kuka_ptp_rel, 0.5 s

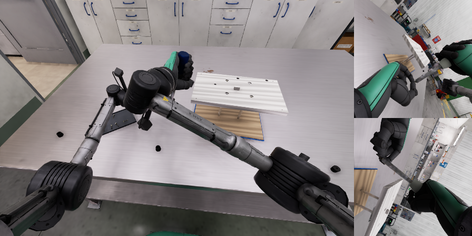R joints 60 -1 -63 99 -32 -108 -14, 544 -4 234, 46 -83 -32, 87 50 -2, 0, tips 35 64 102, 20 38 67, 5 37 67, -10 33 62, -22 32 60. L joints 44 13 -7 59 99 -97 6, 515 80 117, -69 -73 -3, -72 68 13, 0, tips 18 -41 106, 19 -54 108, 7 -45 63, -10 -43 56, -22 -42 51. Torso joints 204. Base. Head 6 39. Camera 159 10 489, 65 8 -75, 11 -99 -2

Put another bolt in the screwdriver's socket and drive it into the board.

R: PTP_REL {A1 -1.29, A2 8.03, A3 -1.02, A4 8.26, A5 4.79, A6 11.98, A7 -0.45}
L: PTP_REL {A1 0.02, A2 -0.02, A3 -0.03, A4 -0.17, A5 -0.02, A6 0.00, A7 -0.12}
